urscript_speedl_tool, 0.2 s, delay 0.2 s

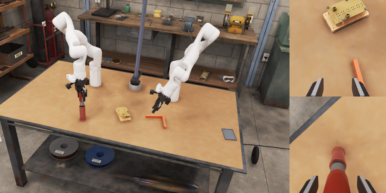R -343 940 1486, 1 100 -2, -59 2 80, 60. L 142 1003 1496, -44 90 6, 15 0 99, 45. Camera 1125, 4 52 85, 100 -8 0

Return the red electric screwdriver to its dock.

speedl(in_tool([-0.006, 0.000, -0.066, 0.00, 0.00, 0.00]), a=5) # right
rq_move(74) # right
speedl(in_tool([0.000, 0.000, 0.000, 0.00, 0.00, 0.00]), a=5) # left
rq_move(121) # left
